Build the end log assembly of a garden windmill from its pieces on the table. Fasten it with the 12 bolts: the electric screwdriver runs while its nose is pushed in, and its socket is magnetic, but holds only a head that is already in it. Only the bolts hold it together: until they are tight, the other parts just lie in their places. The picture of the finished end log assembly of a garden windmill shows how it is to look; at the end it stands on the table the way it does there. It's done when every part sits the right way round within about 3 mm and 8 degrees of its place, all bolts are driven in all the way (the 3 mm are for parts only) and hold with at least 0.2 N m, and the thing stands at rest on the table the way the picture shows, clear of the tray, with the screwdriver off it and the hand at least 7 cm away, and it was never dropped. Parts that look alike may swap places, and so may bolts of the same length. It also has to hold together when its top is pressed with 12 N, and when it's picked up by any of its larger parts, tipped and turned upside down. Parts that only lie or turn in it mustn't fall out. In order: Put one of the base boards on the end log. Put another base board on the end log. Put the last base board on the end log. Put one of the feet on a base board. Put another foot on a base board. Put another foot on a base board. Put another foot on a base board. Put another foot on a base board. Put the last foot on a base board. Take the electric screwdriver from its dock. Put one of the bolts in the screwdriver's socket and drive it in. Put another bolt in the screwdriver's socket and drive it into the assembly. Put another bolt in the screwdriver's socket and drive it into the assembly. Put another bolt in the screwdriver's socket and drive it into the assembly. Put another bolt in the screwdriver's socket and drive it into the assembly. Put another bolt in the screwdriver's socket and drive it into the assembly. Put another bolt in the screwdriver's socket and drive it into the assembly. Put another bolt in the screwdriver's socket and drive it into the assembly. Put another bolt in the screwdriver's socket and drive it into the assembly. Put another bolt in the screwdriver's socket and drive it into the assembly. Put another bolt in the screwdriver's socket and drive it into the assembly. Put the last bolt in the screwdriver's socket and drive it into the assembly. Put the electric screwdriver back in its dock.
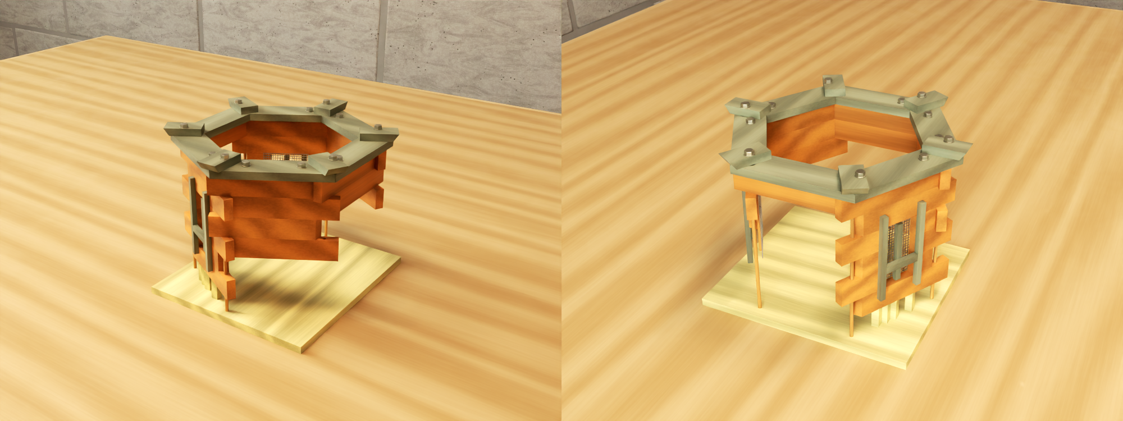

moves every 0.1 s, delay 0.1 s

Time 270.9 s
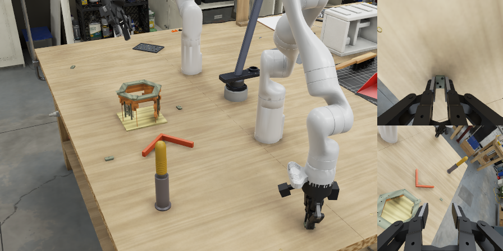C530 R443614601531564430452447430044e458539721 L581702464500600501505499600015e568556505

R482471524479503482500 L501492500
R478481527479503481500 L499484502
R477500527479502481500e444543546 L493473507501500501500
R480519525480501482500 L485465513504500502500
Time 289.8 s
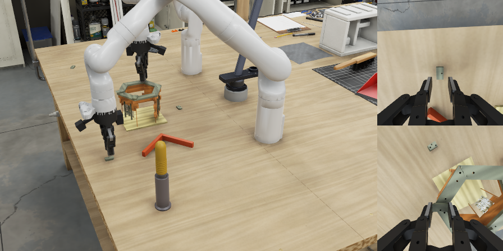C530 R455669630504600500489500401028e465542692 L434695543500600500463500593030e489567571

hold
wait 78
R500501500500500500514
R500501500500500500511
hold
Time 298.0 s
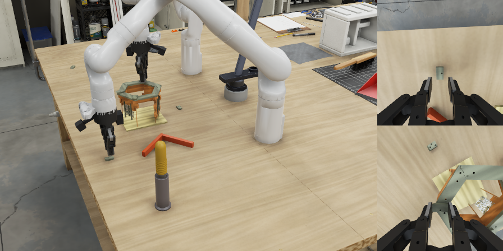C530 R455669630504600500489500401028e465542692 L434695543500600500463500593030e489567571

hold
R500499500
R501495500 L499502500
R500489499 L498505499
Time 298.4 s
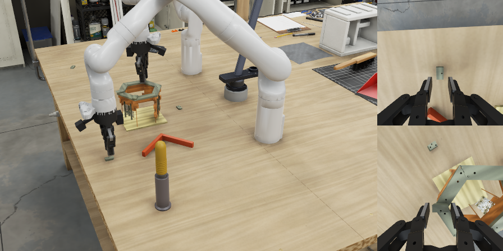C530 R455670630504600500489500401039e465542691 L434695543500600500463500593030e489567571

R495480504500501500500 L498510499500499500500
R487473513500503500490 L498514499
R477474522500507500500 L499514499
R470482531500511500500 L500510499
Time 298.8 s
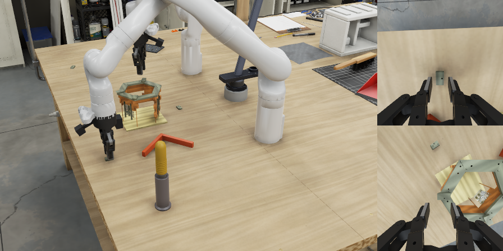C530 R453662632503600500488500401039e467539697 L433699543500600500462500593030e487570571

R466489538501514500500 L500505499
R466493541501515500500 L500502500500500500470
R465497540501516500500
R463499539501517500500
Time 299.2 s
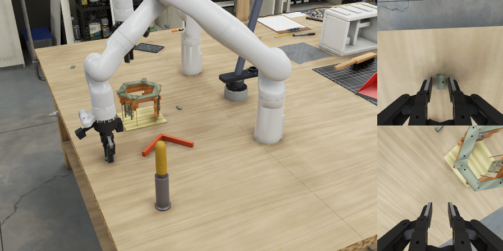C530 R438656650503600500467501406029e469536707 L433702543500600500462500593030e486572570

R462500538500517501500
R462502540500517501500e498499510
R464504541501517500500
R466505539501517500500
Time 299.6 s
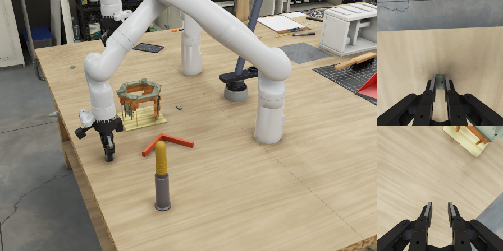C530 R422656667502600499444501417029e469535713 L433701543500600500462500593015e486571570

R466506538501516501500
R465507537501516501500
R465508537500517501500 L500496500
R464511538500517501500 L500490501
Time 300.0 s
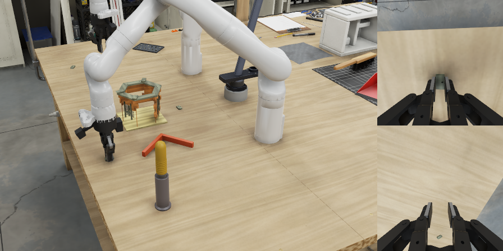C530 R407659683502600500426501433029e464536716 L433701543500600500462500593015e486571570

R463512538500517501500 L501479503500502500500
R463513538501517500500 L504469507500504500500
R465513538501516500500 L507460514500508500500e520475512
R467512539500516501500 L510458521500513499500
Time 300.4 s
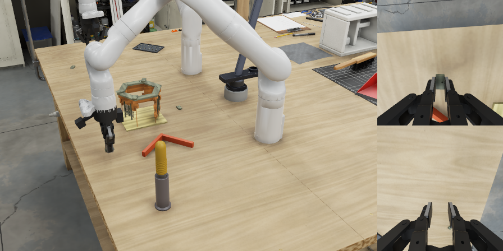C530 R392664699501600500411501454029e455540720 L434691545500600500466500594015e490566571

R467512539500517501500 L513459527500517499500
R465514538500517501500 L515461530500519500500
R465517537500516501500 L519464532500519500500
R466518538501517501500 L522466533500520499500
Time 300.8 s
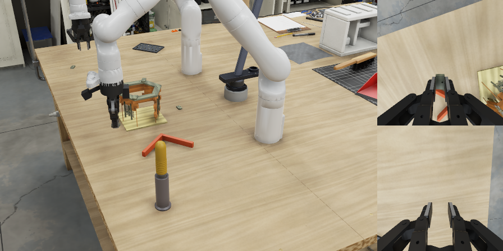C530 R380669714501600499403501474029e444546724 L439676554500600500487500599015e501554577

R469521537500517501500 L524469534500520499500
R469523536500516501500 L526474535500520499500
R470526535500515501500 L526478539499520500500
R473529529500513501500e473527507 L526481541500520500500
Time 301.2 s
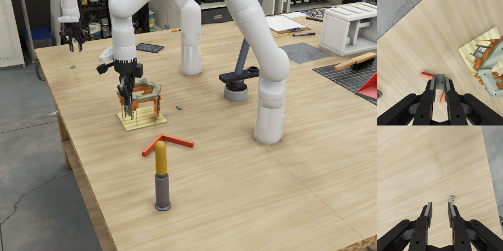C530 R366678730500600500400500498029e432555729 L449663569500600500517500599015e516544581

R480529522500509501500 L525487544500520499500
R489528514500505501500 L526493543500519499500
R495523507 L526501543500518499500
R497516502 L524508539500516500500
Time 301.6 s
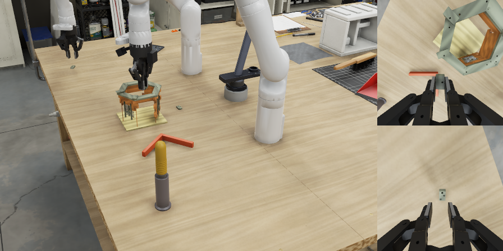C530 R357691741500600499401500513029e422565733 L461657589500600499547500588015e528538585

R499508499 L520515530500511500500
L513518519500507500500
R500501500 L507517509e496502508
L503514504
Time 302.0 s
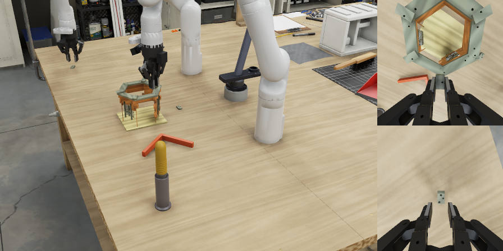C530 R357694741499600500401499513029e421568733 L469663600500600499560501580015e531537588

L501507501
hold
L499500500
hold
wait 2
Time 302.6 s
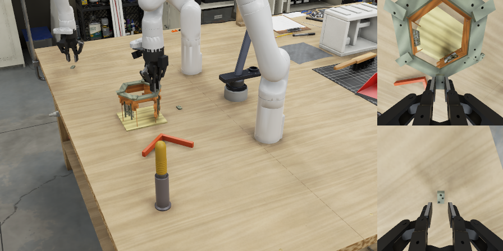C530 R357694741499600500401499513029e421568733 L469666600500600499560500580015e530538590

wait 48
L500501500500500501500
L500503501
L499504501500499502500
L499505501
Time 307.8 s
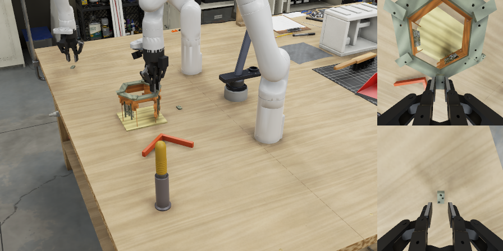C530 R357694741499600500401499513029e421568733 L469667600499600499560501580015e530538590

L500505500
hold
hold
hold
